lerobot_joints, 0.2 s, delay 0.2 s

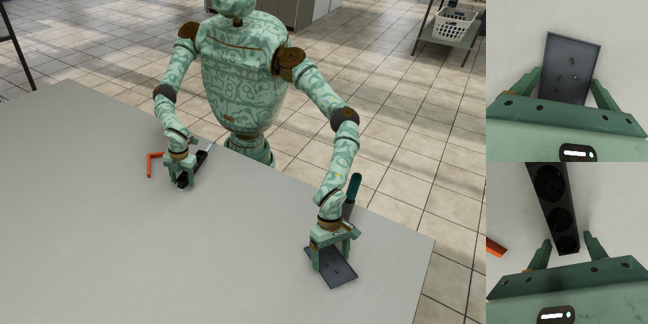R joints 70 -8 -64 58 87 -118 -99, 534 58 26, 0 0 -100, -26 97 0, 62. L joints 71 65 -75 56 89 -71 -106, 534 648 20, 18 29 -94, 84 -54 -1, 96. Torso joints 257. Base. Camera 1176 735 866, -65 -42 -63, -56 83 3
{"right_j1.pos": 69.5, "right_j2.pos": -8.1, "right_j3.pos": -64.0, "right_j4.pos": 58.0, "right_j5.pos": 87.1, "right_j6.pos": -117.5, "right_j7.pos": -99.2, "right_grip.pos": 56, "left_j1.pos": 71.4, "left_j2.pos": 64.9, "left_j3.pos": -75.2, "left_j4.pos": 56.3, "left_j5.pos": 89.5, "left_j6.pos": -71.5, "left_j7.pos": -106.2, "left_grip.pos": 87, "t1.pos": 257.4, "forward.pos": 0.0, "left.pos": 0.0, "turn_left.pos": 0.0}

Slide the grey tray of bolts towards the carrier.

{"right_j1.pos": 69.4, "right_j2.pos": -7.9, "right_j3.pos": -64.0, "right_j4.pos": 58.4, "right_j5.pos": 87.1, "right_j6.pos": -117.6, "right_j7.pos": -99.1, "right_grip.pos": 56, "left_j1.pos": 69.5, "left_j2.pos": 71.8, "left_j3.pos": -76.8, "left_j4.pos": 80.5, "left_j5.pos": 84.6, "left_j6.pos": -76.5, "left_j7.pos": -85.3, "left_grip.pos": 78, "t1.pos": 257.8, "forward.pos": 0.0, "left.pos": -0.1, "turn_left.pos": 0.0}
